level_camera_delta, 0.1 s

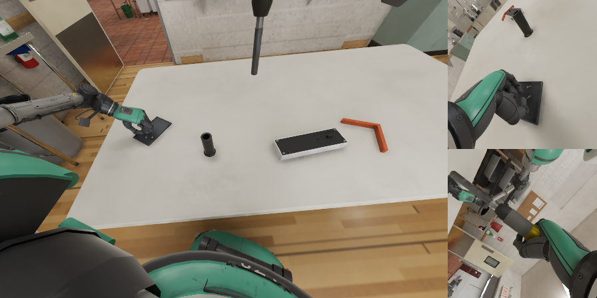R 11 -25 317, -58 8 81, -81 7 -59, 0, tips 35 61 104, 20 35 71, 5 35 71, -9 30 66, -21 29 64. L -364 470 424, 4 100 0, -100 4 -9, 1, tips 17 -35 106, 18 -59 108, 7 -43 74, -10 -40 66, -21 -39 60. Base. Head 20 46. Camera 488, -5 82 57, 100 6 0

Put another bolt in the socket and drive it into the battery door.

R500500500499500500500t499503499i502509485m499510483r498512486l500510484 L500510498500501500501t500500500i500500500m500500500r500500499l500500500 B500500500 E500500
